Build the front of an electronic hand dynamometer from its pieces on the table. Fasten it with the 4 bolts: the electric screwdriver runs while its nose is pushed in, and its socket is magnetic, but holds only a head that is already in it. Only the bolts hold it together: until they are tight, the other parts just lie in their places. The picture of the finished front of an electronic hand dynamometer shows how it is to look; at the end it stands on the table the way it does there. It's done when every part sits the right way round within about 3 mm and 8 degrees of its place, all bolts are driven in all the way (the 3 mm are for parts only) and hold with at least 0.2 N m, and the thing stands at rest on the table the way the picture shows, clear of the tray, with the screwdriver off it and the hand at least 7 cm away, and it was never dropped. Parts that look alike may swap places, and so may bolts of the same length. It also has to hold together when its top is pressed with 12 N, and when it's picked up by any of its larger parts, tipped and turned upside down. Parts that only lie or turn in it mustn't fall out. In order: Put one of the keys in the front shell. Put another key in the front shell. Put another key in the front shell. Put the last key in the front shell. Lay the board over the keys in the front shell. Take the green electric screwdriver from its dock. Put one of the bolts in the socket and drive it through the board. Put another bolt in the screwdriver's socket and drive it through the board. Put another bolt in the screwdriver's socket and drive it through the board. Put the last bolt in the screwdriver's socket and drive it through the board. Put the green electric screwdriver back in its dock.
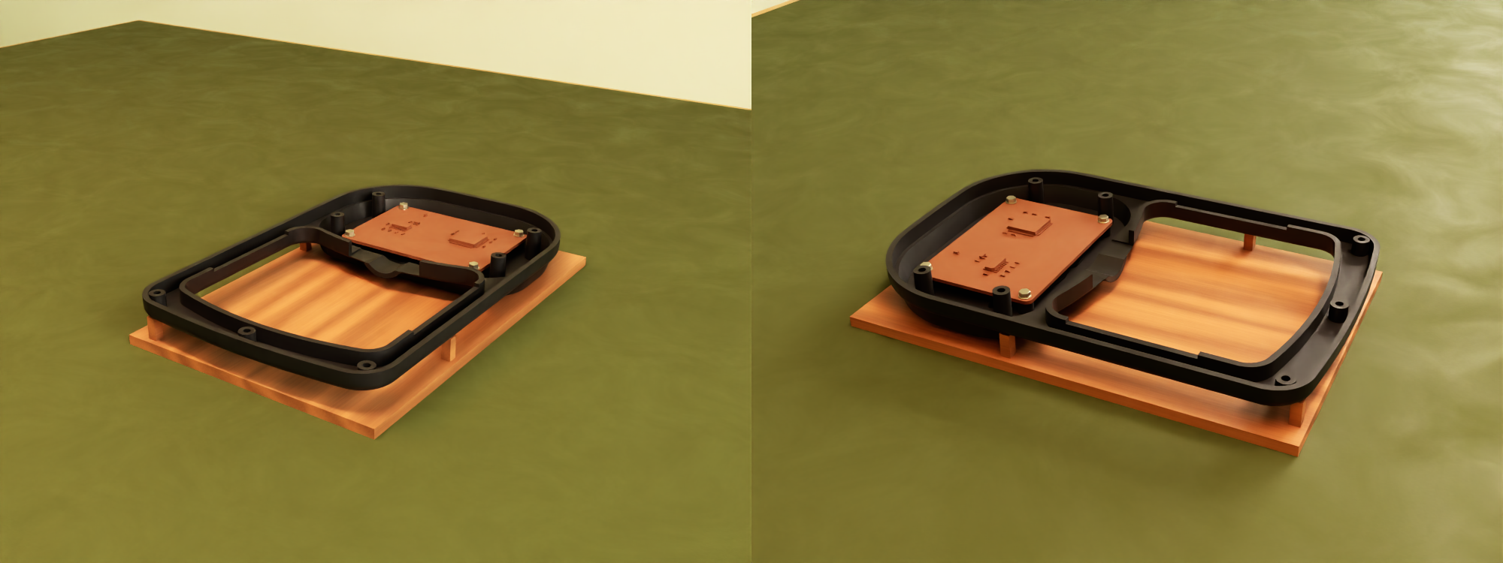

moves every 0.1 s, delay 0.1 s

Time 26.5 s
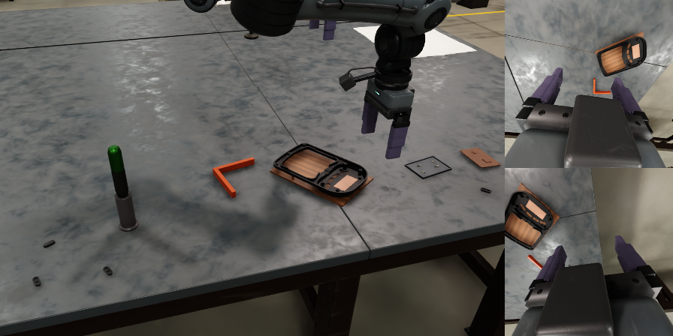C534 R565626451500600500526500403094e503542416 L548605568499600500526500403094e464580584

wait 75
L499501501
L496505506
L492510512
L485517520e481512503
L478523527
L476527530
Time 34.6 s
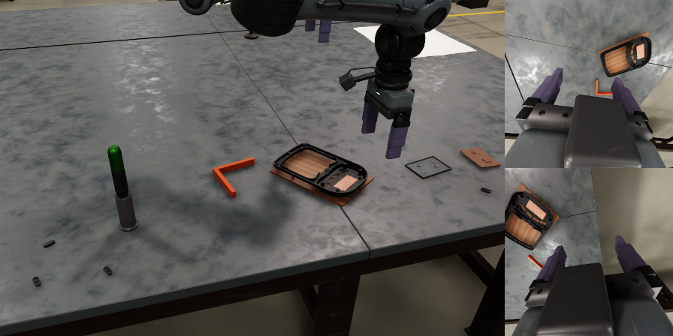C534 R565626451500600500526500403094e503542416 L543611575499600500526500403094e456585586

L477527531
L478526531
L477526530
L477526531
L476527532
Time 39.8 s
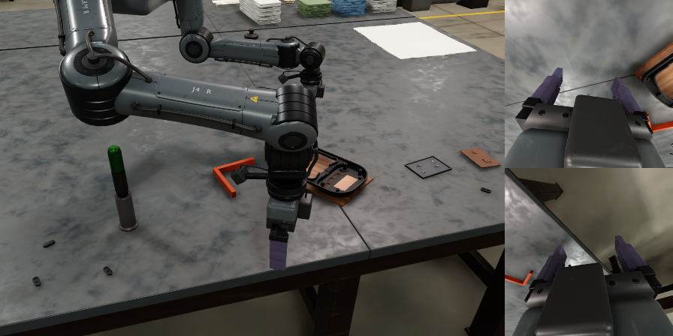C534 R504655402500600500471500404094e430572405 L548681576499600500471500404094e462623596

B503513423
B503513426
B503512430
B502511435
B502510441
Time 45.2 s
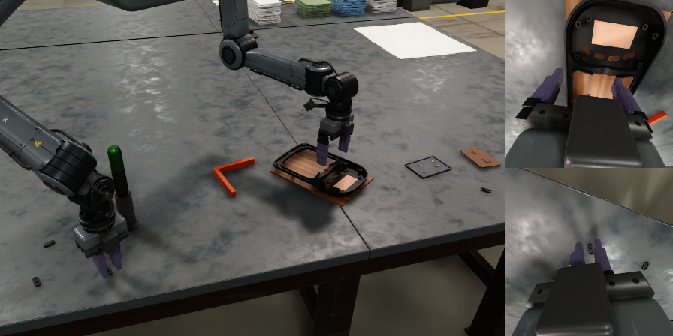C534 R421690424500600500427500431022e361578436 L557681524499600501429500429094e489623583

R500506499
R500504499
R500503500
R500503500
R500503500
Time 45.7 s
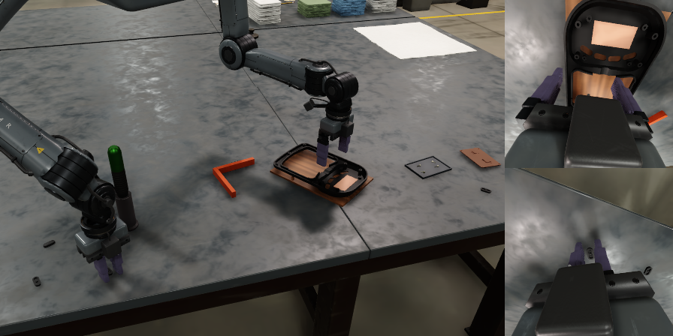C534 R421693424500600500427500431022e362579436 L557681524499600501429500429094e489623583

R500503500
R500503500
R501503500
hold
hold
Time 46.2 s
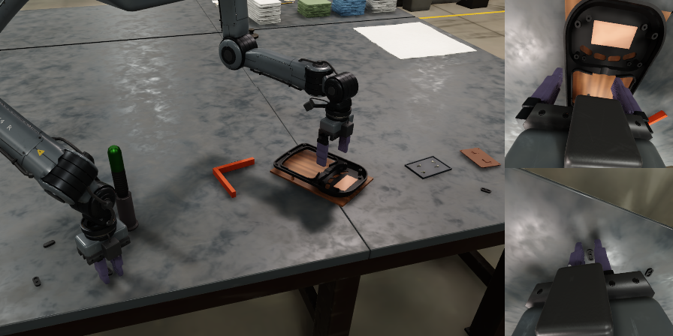C534 R421694424500600500427500431022e362580436 L557681524499600501429500429094e489623583

hold
hold
hold
R501503500500500500496
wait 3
R500503500500500500496
hold
R501503500500500500496
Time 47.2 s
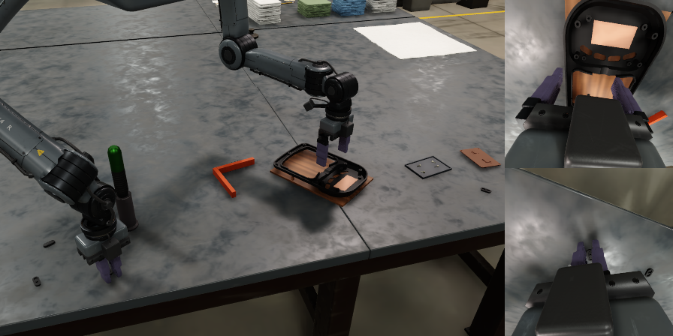C534 R421694423500600500427500431015e362580436 L557681524499600501429500429094e489623583

hold
R501503500500500500497
hold
R500503500500500500497
R500503500500500500497
R500503500500500500497
hold
R501503500500500500497
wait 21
R501501500 L501498500
R501494501 L501492500
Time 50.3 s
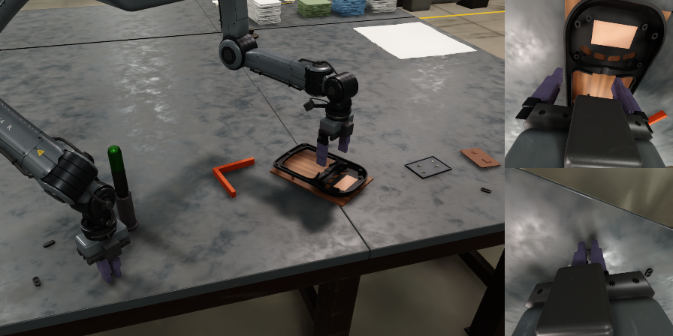C534 R421694423500600500428500431012e362580436 L557681524499600501429500429094e489623583

R502483501 L500486500
R502469500500499500500 L500484500
R505462502500497499500 L500486500
R515472508501492498500 L500492500
R526485513501486496500
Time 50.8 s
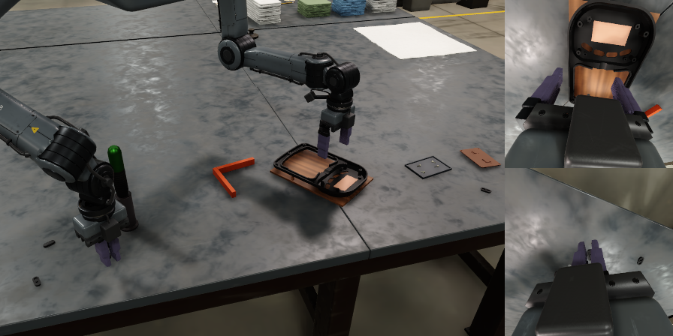C534 R424679425502600500432501427012e359573434 L557674524499600501429500429094e488623582

R533493515501483495500 L501500501
R533497516501483495500
R534498517501483495500
R534499518501483495500
R534499517501483495500
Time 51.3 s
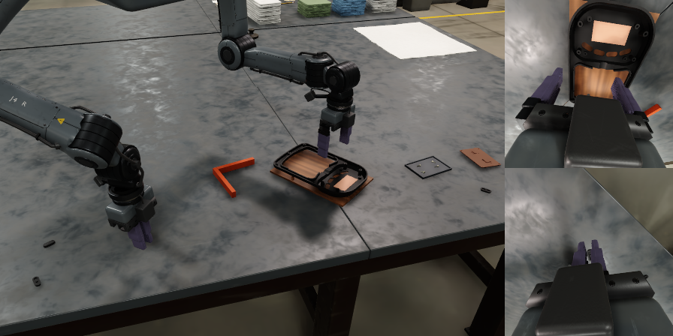C534 R443677434511599504459508409012e367579433 L557674524499600501429500429094e488623582

R533499516500483494500
R531500516500483494500
R531499516501483495500e521507498
R533498517501483495500
R534498517501483495500
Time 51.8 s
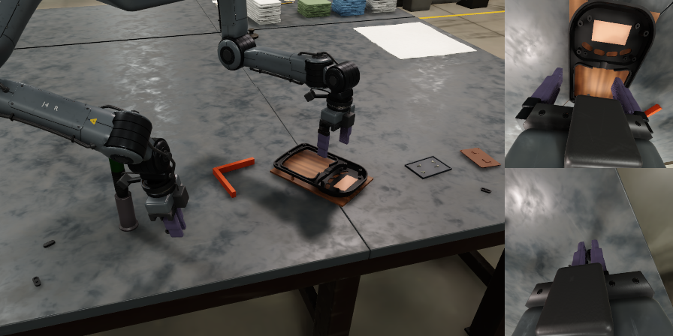C534 R461676442519598510492511401012e378584433 L557674524499600501429500429094e488623582

R532500518501483495500
R532500518500483494500
R532499517500483494500
R533498517501483495500
R533499517501483495500
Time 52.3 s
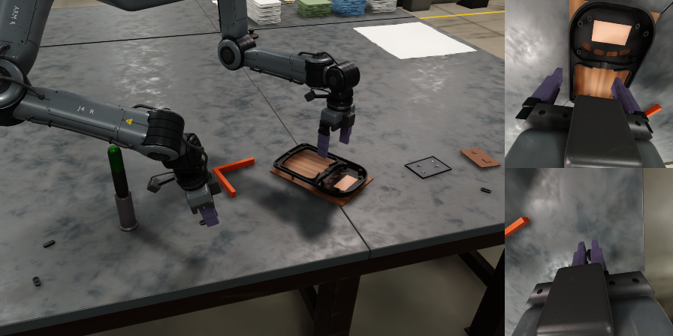C534 R479676452524595518526512404012e392589434 L557674524499600501429500429094e488623582

R532500517501483495500
R531499517500483495500
R531498518500483494500
R531499518501482494500
R530500517501483495500
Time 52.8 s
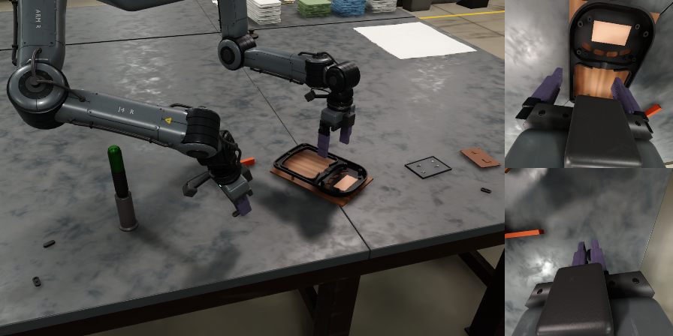C534 R497676461526593528557508419012e408591436 L557674524499600501429500429094e488623582

R532498516500483495500
R532498516500483495500
R531499516501483495500
R527499514501484495500
R521499510500488496500
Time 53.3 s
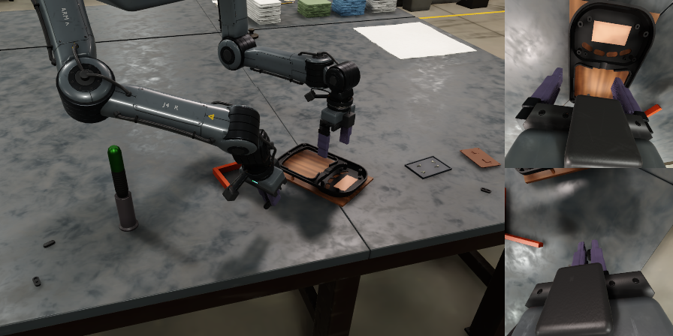C534 R514675469524590537581502441012e427590441 L557674524500600501429500429094e488623582

R513499507500493498500
R506499503500497499500
R502500501
hold
hold
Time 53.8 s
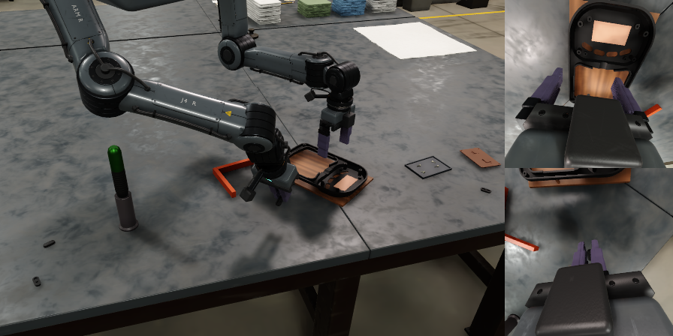C534 R518675471524589538585500447012e432589443 L557674524499600501429500429094e488623582

hold
B501503506
B502511520
B504521537
B506530551
B507535559
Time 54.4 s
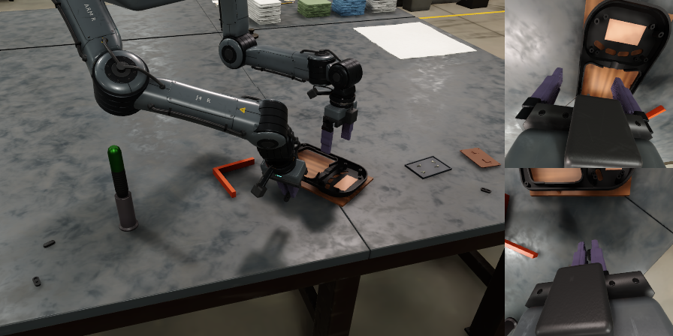C534 R529675481521589540589500454012e450589448 L564674537499600501435500424094e492623592

B506534559
B505529551
B504521537
B502511520
hold
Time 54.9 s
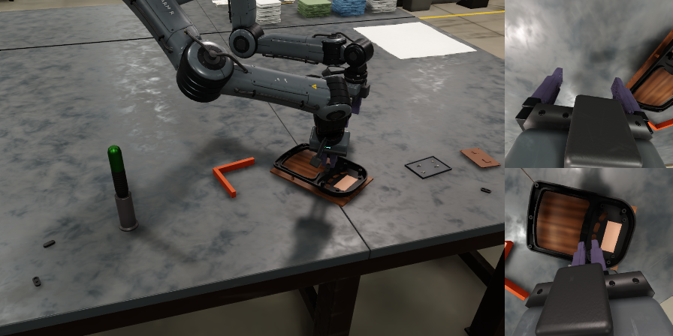C534 R554675511513589543596500471012e478589461 L578674572499600501450500413094e495623610

hold
hold
hold
hold
hold
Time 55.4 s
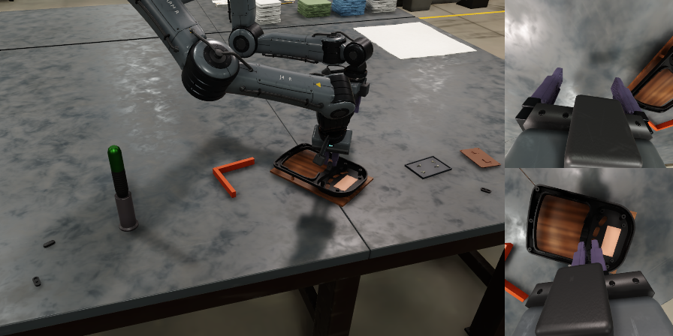C534 R553675510513589543596500471012e478589460 L577674572499600501451500413094e495623610

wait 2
R500500500
hold
R500500500
R500502500
R500508499
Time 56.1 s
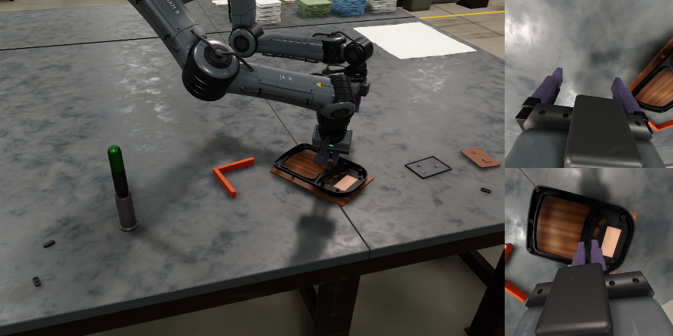C534 R553675510513589543596500471012e478589460 L577674572499600500451500413094e495623610

R499514499
R499517499500501500500
R500514500
R500507500
hold
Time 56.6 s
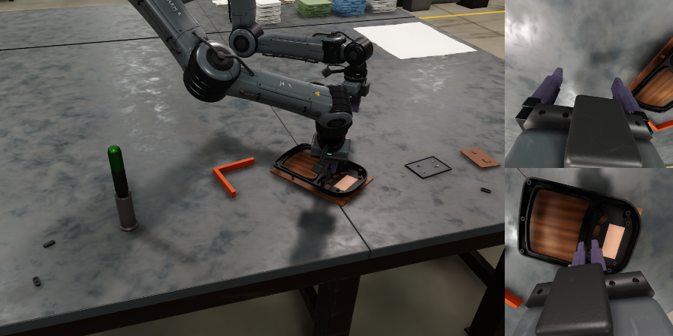C534 R553682510513589543595501470012e478591463 L577674572499600501451500413094e495623610

hold
hold
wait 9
R501502498500499500500
R501506496500497500500
R501508497
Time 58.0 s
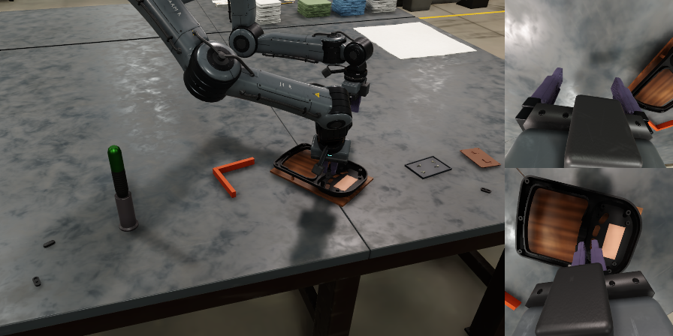C534 R553683509513589543596500471012e479591464 L577674572499600500451500413094e495623610

R500509499
R499509500
R500508500
R501505500
R500503500
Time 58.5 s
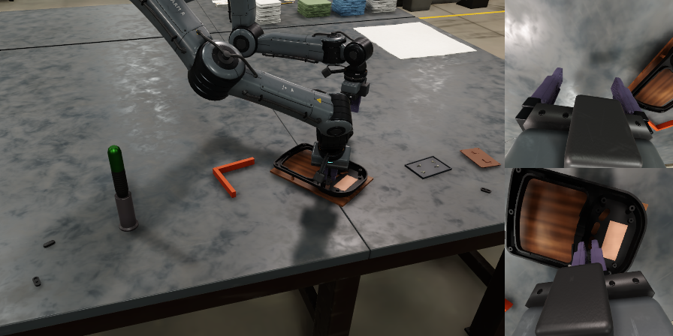C534 R553687509512589543596500473012e480591466 L577674572499600501451500413094e495623610

R500503500
R500503500500500499505
R500502501501499499504
hold
R501500500500500501500
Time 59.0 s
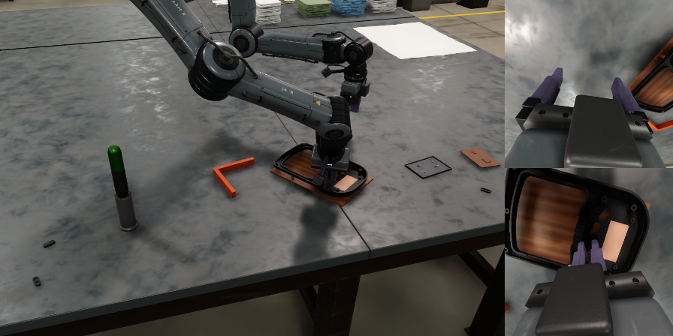C534 R553688509512589544596500474017e480592467 L577674572499600501451500413094e495623610

hold
hold
hold
R500498500
R500496500
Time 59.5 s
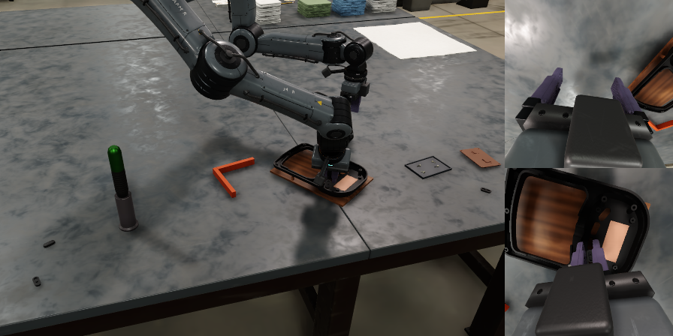C534 R553688509512589544596501473016e481592467 L577674572499600501451500413094e495623610

R500495500
R500495499
R500496500
R500498500
hold
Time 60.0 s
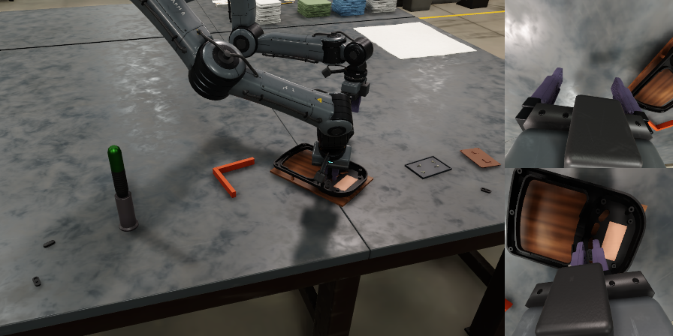C534 R553686509512589544596500473016e480591466 L577674572499600500451500413094e495623610

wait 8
R500500500499500500484
R500500499496500500500
R501500498492500502500
R501500498487500503500
R501501498484500504500
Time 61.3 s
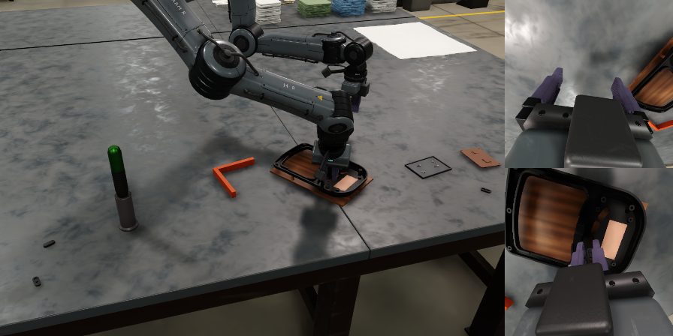C534 R554686508510593536596500473015e483590467 L577674572499600500451500413094e495623610

R500503498483500504500
R500504498484500504500
R500504499488500503500
R500503499492500502500
R500503499
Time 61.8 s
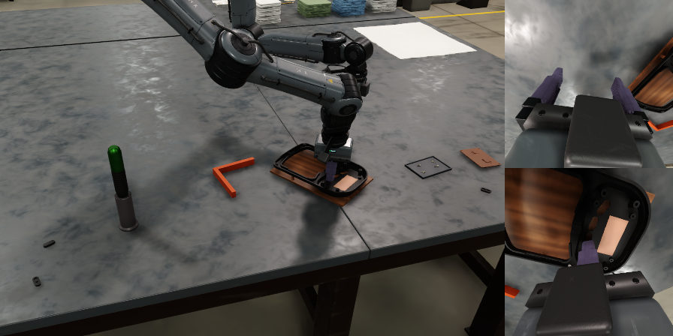C534 R554688508503599510596500473000e490588475 L577674572499600501451500413094e495623610

R500504499
R499505499
R499504498
R499501496
R499501494
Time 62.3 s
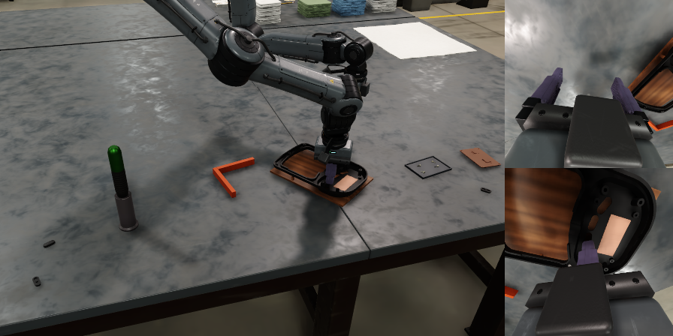C534 R553689507503600508596500474000e490588476 L577674572499600501451500413094e495623610

R499501494
R499501496
R499501498
R500502498
R500501499
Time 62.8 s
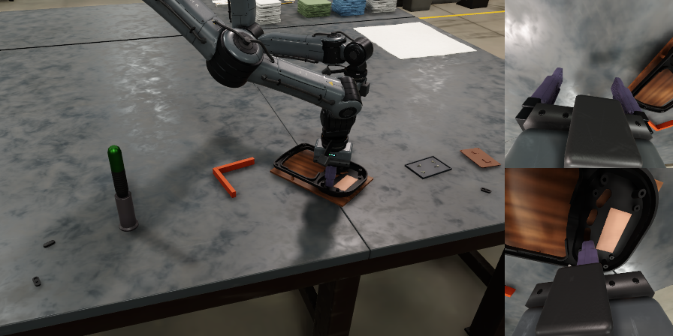C534 R553690504503600508596500473000e489588475 L577674572499600500451500413094e495623610

hold
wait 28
R500499500
R500494500
R500486500
R500477499
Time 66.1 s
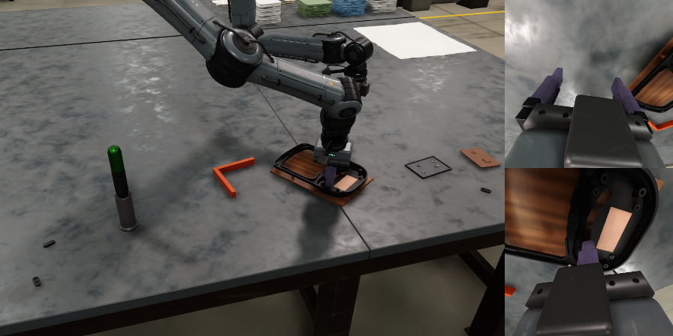C534 R553688504503600508596500473000e489587473 L577674572499600501451500413094e495623610

R499473499
R499479499
R500487500
R500494500
hold
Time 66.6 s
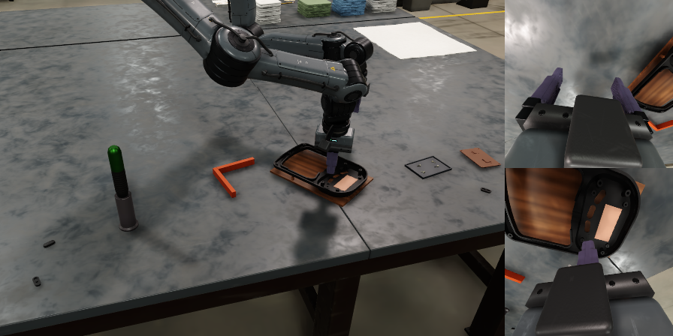C534 R553678504503600508596499473000e488585468 L577674572499600500451500413094e495623610

hold
hold
hold
B500499495
B499498484
B498497469
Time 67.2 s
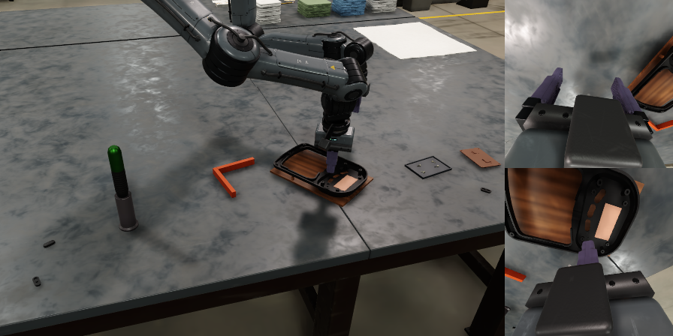C534 R551678502503600508596500471000e486585468 L577674569499600501449500414094e496623608

B496495456
B496494445
R499500500 B495493436
B495492431
B495492429
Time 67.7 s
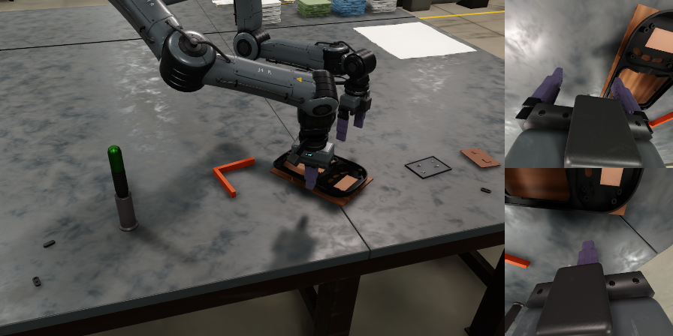C534 R531678480505600507587500451000e460585461 L571674540499600501432500427094e500623596

B495493430
B495493434
B495493441
B496495451
B497496462
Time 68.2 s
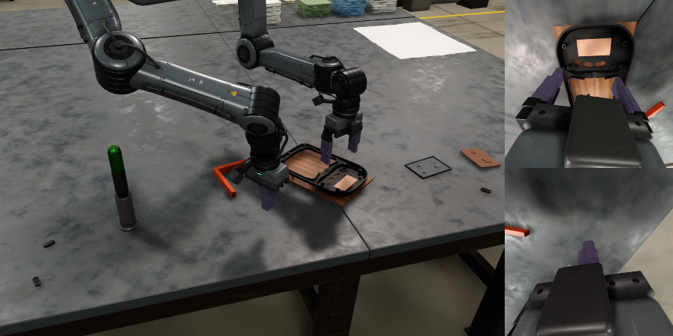C534 R504678461506600506573500432000e430585460 L557674510499600501416500445094e502623582

B498497476
hold
hold
hold
hold
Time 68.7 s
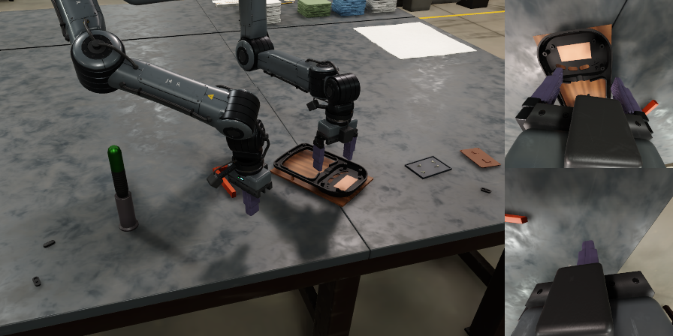C534 R499678459507600506571500429000e425585461 L554674506500600501414500449094e502623579

hold
hold
hold
hold
hold
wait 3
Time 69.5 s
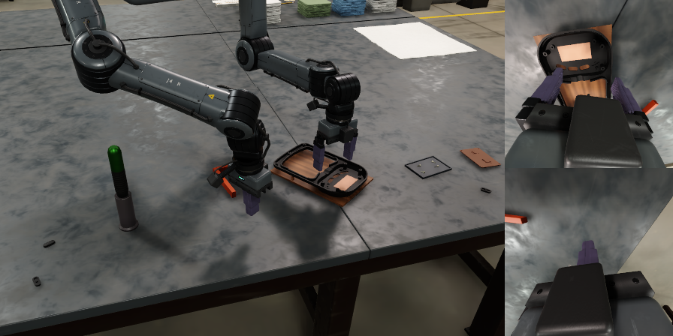C534 R499678459506600506570500429000e425585460 L554674506500600501414500449094e502623579

R498500498500501500526
R493500492500504500500
R486500484500508501500
R477501476500512501500
R471501469500515501500
R468500466500516501500
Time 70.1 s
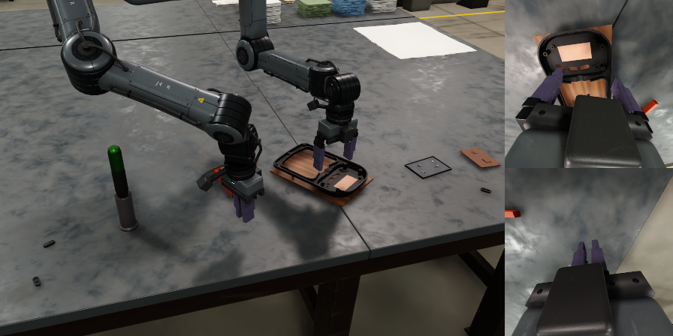C534 R491678451506600505559500420026e416585457 L554674506500600501414500449094e502623579

R467499466500517501500
R468499466500517501500
R468499465500517501500
R468499464500517501500
R468499464500517501500
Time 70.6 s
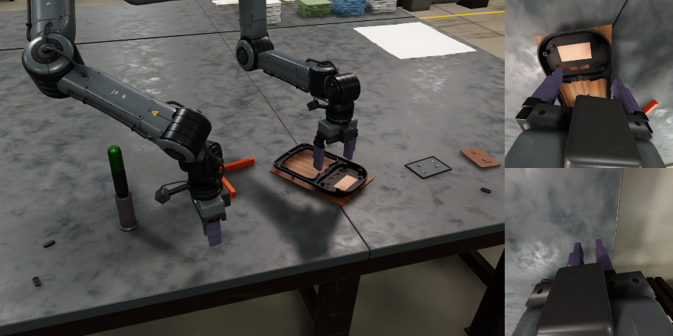C534 R473677432506600503530501405026e402584453 L554674506500600501414500449094e501623579

R467500466500517501500
R465500469500517501500
R462502474500517501500
R460503479500518501500
R459503484500518501500
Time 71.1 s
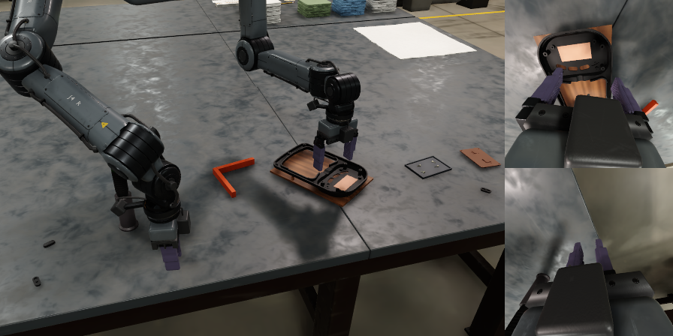C534 R453678416505600502498502400026e390582451 L554674506500600501414500449094e501623579

R458503488500517501500
R455504493500517501500
R453505498500517501500
R453505501500517501500e463495506
R453504502500517501500
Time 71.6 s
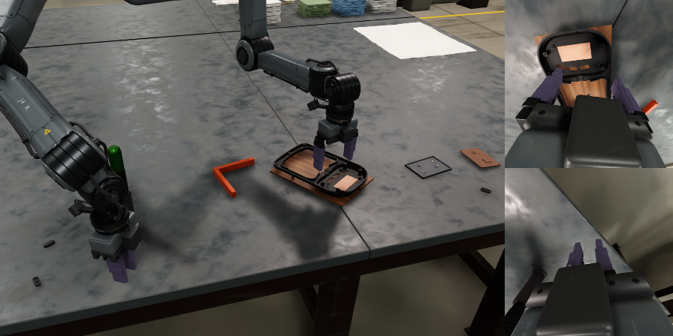C534 R428680412503600500465501406026e371581454 L554674506500600501414500449094e501623579

R453504502500517501500
R452505502501517501500
R452504501501517501500
R453503500500517501500
R455503502500516501500
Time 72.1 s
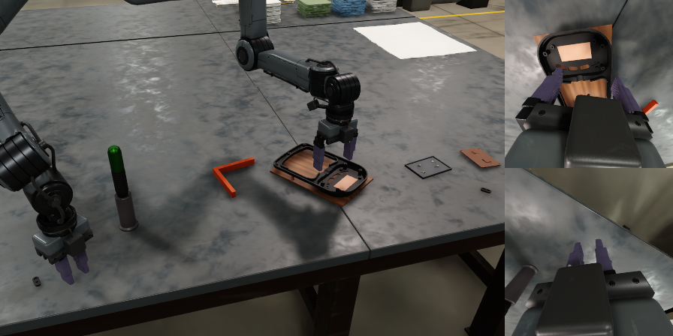C534 R402682413501600500436501423026e353578460 L554674506500600501414500449094e502623579

R460503503500515501500
R469503502500511501500
R481502500500506500500
R492501500500503500500
hold
